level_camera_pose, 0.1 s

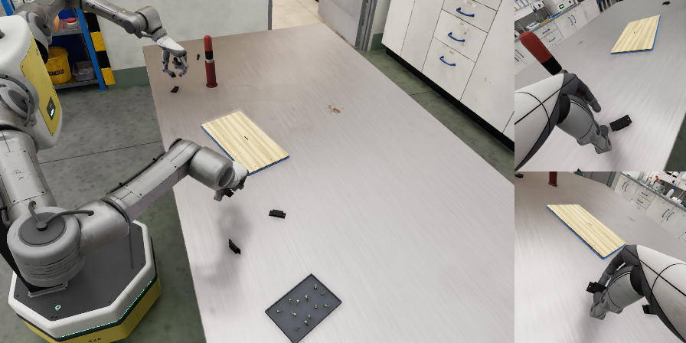R -89 749 739, -18 98 12, 54 0 84, 5, tips 17 36 121, 19 66 123, 7 49 68, -11 47 60. L -330 737 1387, -4 98 -20, -97 1 23, 15, tips 16 -29 122, 17 -73 124, 7 -47 80, -11 -44 71. Base. Camera 794, 0 67 74, 100 0 0
R478687435482598512554500584005t500500500i500500500m500500500r500500500 L418684597496598480403501523015t500500500i500500500m500500500r500500500 B500500500

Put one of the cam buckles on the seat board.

R480682446482598512555500584000t501509498i502492496 L418684597496598480403501523016t499500500m500500501
